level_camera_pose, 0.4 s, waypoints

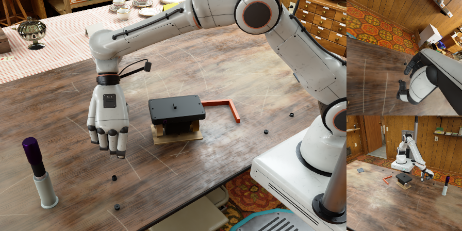R -153 671 736, -2 100 4, 12 4 -99, 13, tips 24 42 155, 24 91 157, 9 62 105, -14 57 94, -30 55 85. Camera 766, 0 60 80, 100 0 0
R462668434498600504512504401013t500500500i500500500m500500500r500500500l500500500

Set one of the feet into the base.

R456682427499600503510503401007t501503498i500496498m500500497r500500497l500500497
